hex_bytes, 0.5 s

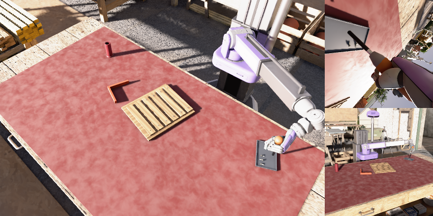R 432 947 574, -91 30 29, -13 46 -88, 0, tips 36 65 102, 19 31 73, 6 29 74, -8 26 68, -20 27 68. Base. Camera 1092, 0 77 63, 100 0 0

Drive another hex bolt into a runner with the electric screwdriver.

7CE7BD7F882975E882FFF80080080080A80B8187FF80380C800800800800800800800800800
